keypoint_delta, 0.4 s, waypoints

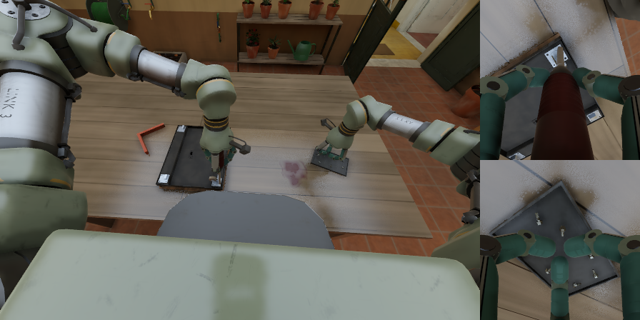R 381 581 395, 0 100 0, 100 0 0, 11, tips 0 -14 133, 12 7 133, -12 7 132. L -69 439 262, -7 98 -17, -5 -17 -98, 25, tips 0 22 145, 17 -9 145, -17 -9 145. Base. Camera 1366, 0 85 53, 100 0 0

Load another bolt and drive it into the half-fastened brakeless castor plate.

R500500500496500501505500501t500500500i500500500m500500500 L497504499503503516501497488t501477488i476518482m525513483 B500499500
